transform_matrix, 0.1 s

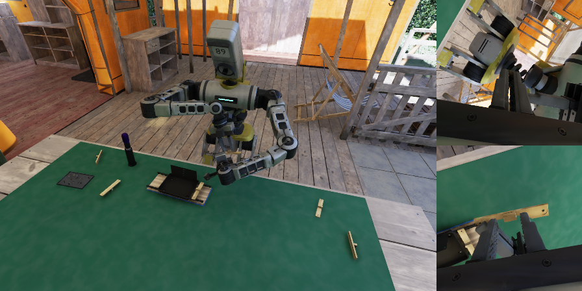R 293 61 207, 14 35 -93, 0 94 35, 32. L 309 31 166, -90 -35 -27, -14 -34 93, 5. Base. Camera 1148 238 852, -78 -21 -59, -27 96 2
right matrix: -0.990 -0.003 0.141 0.293 0.047 0.936 0.349 0.061 -0.133 0.353 -0.926 0.207; gripper: 0.032
left matrix: 0.414 -0.143 -0.899 0.309 -0.872 -0.344 -0.347 0.031 -0.260 0.928 -0.268 0.166; gripper: 0.005
base: 0.000 0.000 0.000

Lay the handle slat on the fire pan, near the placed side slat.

right matrix: -0.990 0.007 0.139 0.294 0.055 0.938 0.342 0.065 -0.128 0.347 -0.929 0.197
left matrix: 0.414 -0.143 -0.899 0.309 -0.873 -0.344 -0.347 0.031 -0.259 0.928 -0.267 0.166; gripper: 0.000
